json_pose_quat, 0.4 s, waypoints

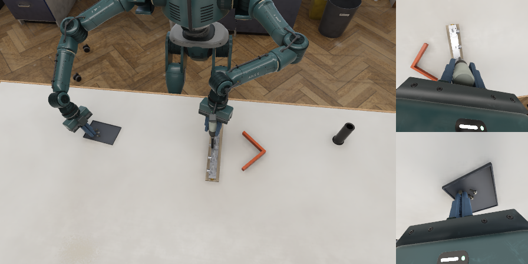R 530 -414 18, 16 34 -93, -91 42 0, 3. L 555 131 181, 25 -9 -96, -34 -94 0, 32. Base. Camera 1078 169 1035, -51 -9 -86, -12 99 -3
{"right": {"position": [0.530, -0.414, 0.018], "rotation": [0.161, -0.529, 0.827, 0.104], "gripper": 0.003}, "left": {"position": [0.555, 0.131, 0.181], "rotation": [0.022, 0.977, -0.169, 0.131], "gripper": 0.032}, "base": [0.000, 0.000, 0.000]}

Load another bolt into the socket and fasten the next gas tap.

{"right": {"gripper": 0.000}, "left": {"position": [0.556, 0.131, 0.180], "rotation": [0.021, 0.977, -0.169, 0.129], "gripper": 0.000}}
